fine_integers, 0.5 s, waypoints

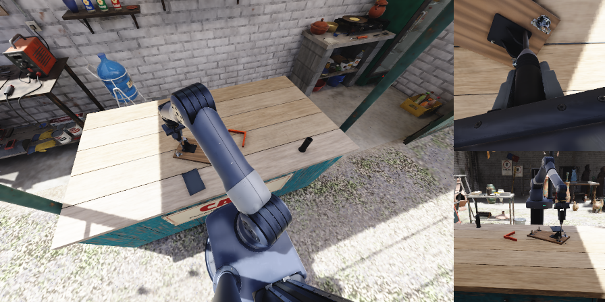R 645 227 927, 19 5 -98, -29 96 -1, 32. Base. Camera 9 132 1604, 54 -18 -82, -31 -95 0
64518,22697,92700,-4334,29124,249,3237,0,0,0

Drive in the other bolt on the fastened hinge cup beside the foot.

64462,22632,92199,-4302,29139,444,0,4,3,0
